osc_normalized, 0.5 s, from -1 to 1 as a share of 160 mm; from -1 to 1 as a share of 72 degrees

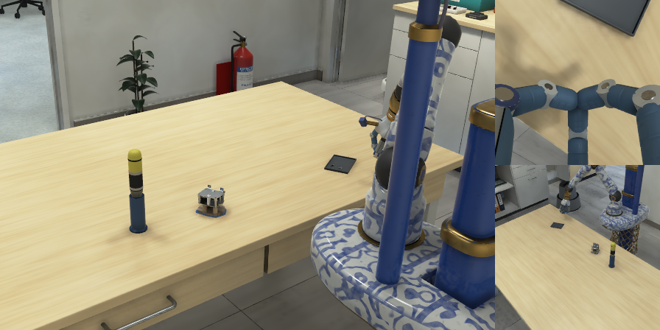R 409 -349 70, 33 -4 -94, 36 -92 17, 0, tips 0 -8 132, 7 4 133, -6 4 132. Base. Camera -750 1091 884, 71 -56 -43, -61 -79 3

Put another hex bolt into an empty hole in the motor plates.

[0.136, 0.598, 0.122, -0.012, 0.084, -0.001, 1.00, 0.000, 0.009, -0.005, 0.000, 0.000, 0.000, 0.000, 0.000, 0.000, 0.000, 0.000, 0.000]
